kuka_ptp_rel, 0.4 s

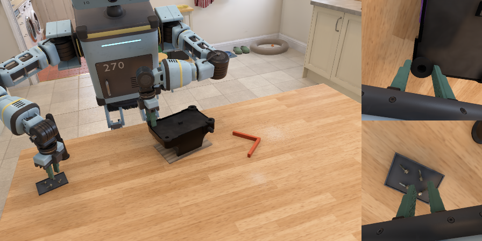R joints 97 61 -103 103 76 -77 172, 424 -377 809, -11 -14 -98, -81 59 0, 22. L joints 94 24 -88 120 -106 93 15, 351 52 900, 0 0 -100, 98 18 0, 39. Torso joints 455. Base. Camera 1402 -84 1550, -82 21 -53, 29 95 -7

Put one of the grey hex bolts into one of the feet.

R: PTP_REL {A1 -0.78, A2 -0.05, A3 -0.16, A4 -0.43, A5 -0.49, A6 0.79, A7 -0.11}
R: GRIP(17.2)
L: GRIP(0.0)
